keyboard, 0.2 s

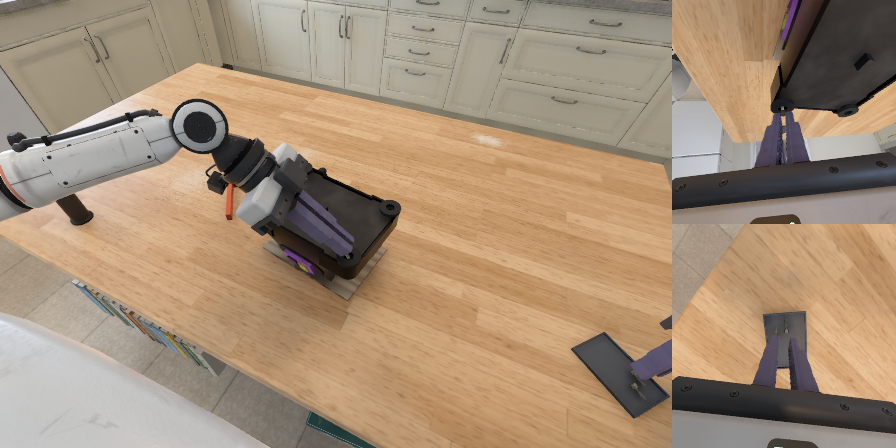R 473 499 172, 0 100 -1, -99 0 -16, 16. L 11 394 325, 68 72 -12, 19 -1 98, 7. Base. Head 25 47. Camera 557, 0 73 68, 100 0 0

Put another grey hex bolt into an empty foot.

L> f2 x7
